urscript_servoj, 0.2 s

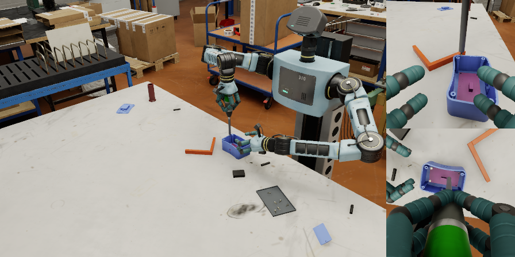R joints 107 42 -85 108 -72 100 -32, 419 -128 233, -2 3 -100, 17 -98 -4, 0, tips 21 -3 125, 19 8 128, -19 8 128, -19 -13 130. L joints 56 50 -79 112 -55 24 -155, 429 -35 106, 11 -95 -29, -99 -12 0, 54, tips 19 35 118, 19 -35 118, -19 -35 118, -19 35 118. Torso joints 593. Base. Camera 1330 863 929, -50 -70 -51, -79 61 -6
servoj([1.8629, 0.7377, -1.4879, 1.8808, -1.2512, 1.7423, -0.5595]) # right
rq_move(255) # right
set_thumb([0.021, -0.003, 0.125]) # right
set_index([0.019, 0.008, 0.128]) # right
set_middle([-0.019, 0.008, 0.128]) # right
set_ring([-0.019, -0.013, 0.130]) # right
servoj([0.9795, 0.8707, -1.3781, 1.9615, -0.9553, 0.4146, -2.7138]) # left
rq_move(133) # left
set_thumb([0.019, 0.035, 0.118]) # left
set_index([0.019, -0.035, 0.118]) # left
set_middle([-0.019, -0.035, 0.118]) # left
set_ring([-0.019, 0.035, 0.118]) # left
set_torso([0.593])
set_base([0.000, 0.000, 0.0000])

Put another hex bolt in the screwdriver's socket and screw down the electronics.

servoj([1.8194, 0.8039, -1.5297, 1.9643, -1.3153, 1.7196, -0.5634]) # right
set_thumb([0.018, 0.008, 0.118]) # right
set_index([0.019, -0.020, 0.109]) # right
set_middle([-0.019, -0.019, 0.109]) # right
set_ring([-0.019, 0.021, 0.108]) # right
servoj([1.0246, 0.7758, -1.4561, 1.9452, -1.0354, 0.3528, -2.6321]) # left
rq_move(131) # left
set_thumb([0.019, 0.036, 0.117]) # left
